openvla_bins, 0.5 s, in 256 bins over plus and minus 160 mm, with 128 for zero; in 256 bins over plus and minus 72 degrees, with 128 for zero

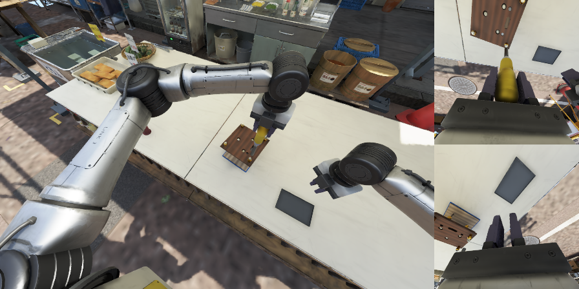R 331 134 468, 0 53 85, 26 82 -51, 15. L 145 -51 447, 0 51 86, 87 42 -25, 34. Base. Head 30 58. Camera 696, 0 -53 -85

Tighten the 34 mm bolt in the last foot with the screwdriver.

128 128 128 128 128 128 41 128 135 138 128 128 128 1 128 128 128 128 128
